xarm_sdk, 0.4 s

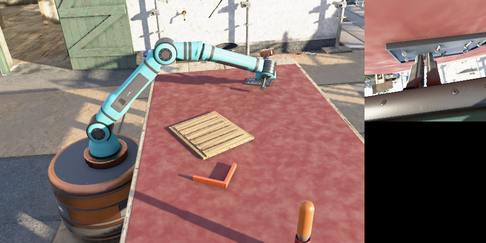R 1037 197 18, 10 78 -62, -99 12 0, 6. Base. Camera 611 -1668 832, -4 87 -49, 100 0 -8
arm.set_servo_cartesian([1036.9, 196.8, 18.4, -179.8, 51.4, -96.8])
arm.set_gripper_position(47)
base.move(0.0, 0.0, 0.0)

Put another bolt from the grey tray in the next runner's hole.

arm.set_servo_cartesian([1022.2, 181.1, 34.7, -180.1, 49.7, -97.6])
arm.set_gripper_position(0)
base.move(0.0, 0.1, 0.0)
